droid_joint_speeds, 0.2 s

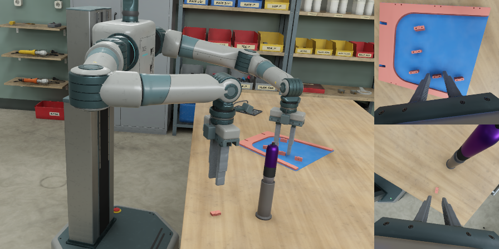R joints 91 77 -91 110 -90 89 -2, 500 -497 122, 0 0 -100, 57 -82 0, 34. L joints 81 14 -91 73 -98 85 -43, 690 38 22, 0 0 -100, 97 -23 0, 41. Torso joints 629. Base. Camera 623 -1531 632, -19 93 -33, 97 22 6

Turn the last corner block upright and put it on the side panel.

[-0.01, 0.00, 0.00, 0.00, -0.01, -0.01, 0.00, 0.73, 0.01, 0.00, 0.01, 0.00, 0.01, 0.01, 0.00, 0.68, 0.000, 0.000, 0.000, 0.00]
